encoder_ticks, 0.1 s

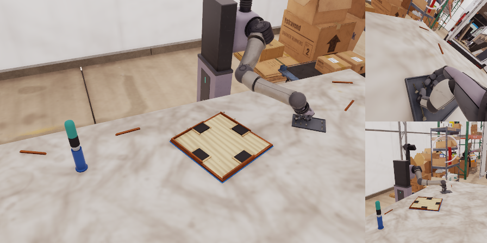R joints 118 147 81 79 -75 -87 -60, 78 -562 1, 1 25 -97, 100 -2 1, 5, tips 15 27 90, 15 52 92, 6 37 62, -8 34 55. Torso joints 660. Base. Camera -854 -1490 914, 27 74 -61, 94 -35 0
3389,3715,2967,2952,1193,1060,1366,5,15,27,90,15,52,92,6,37,62,-8,34,55,660,0,0,2048

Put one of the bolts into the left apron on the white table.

3390,3716,2966,2952,1192,1061,1364,3,15,29,90,16,50,91,6,36,62,-8,34,55,660,0,0,2048
